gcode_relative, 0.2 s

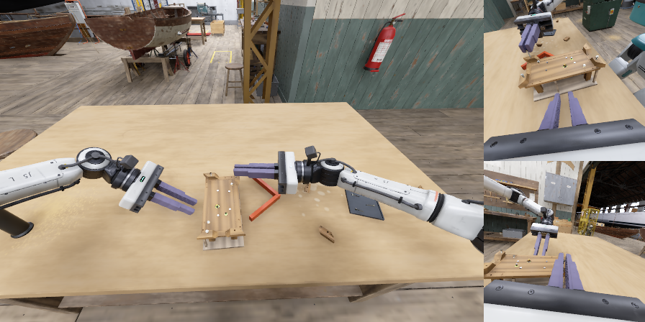R 514 -4 877, 17 98 -10, 99 -17 0, 6. L 441 140 804, -7 -76 -64, -100 9 0, 20. Base. Camera 153 -3 1253, 73 -2 -68, -3 -100 0

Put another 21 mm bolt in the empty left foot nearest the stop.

T1 G91 G1 X0.0 Y0.0 Z-1.7 A0.0 B0.0 C0.0 S0.0
